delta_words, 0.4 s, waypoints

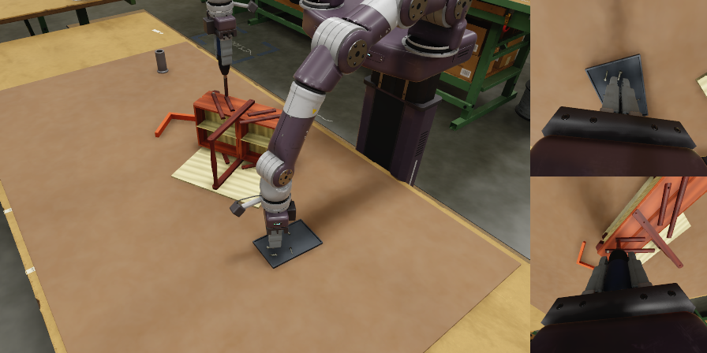R -117 500 1119, 0 100 0, 44 0 -90, 34. L 22 771 678, 1 100 0, -11 0 99, 8. Base. Camera 802, 0 64 77, 100 0 0

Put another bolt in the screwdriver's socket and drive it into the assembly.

R down 2 tipaway 0 close 34 L left 1 down 12 tipaway 0 open 1 B500500500
